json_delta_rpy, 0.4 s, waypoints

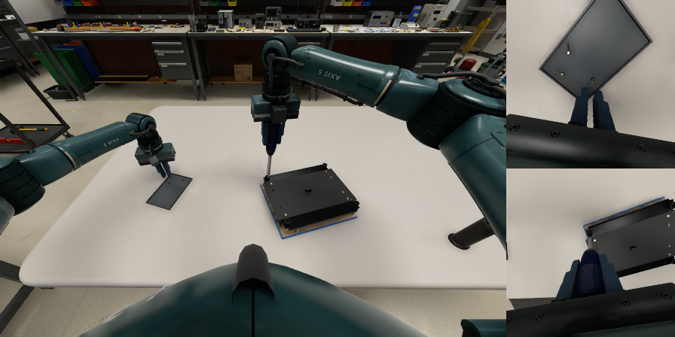R 526 -52 989, 0 1 -100, 17 -99 -1, 29. L 572 327 799, 0 -1 -100, -23 97 0, 9. Base. Head 0 45. Camera 111 0 1289, 71 0 -71, 0 -100 0

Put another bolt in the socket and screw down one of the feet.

{"right": {"position": {"x": 6.3, "y": 1.0, "z": -3.8}, "grip": 0.00}, "left": {"position": {"x": -0.1, "y": 0.0, "z": 0.1}, "grip": 0.09}, "base": {"forward": 0.0, "left": -0.1, "turn_left": 0.0}, "head": {"pan": 0.1, "tilt": 0.0}}
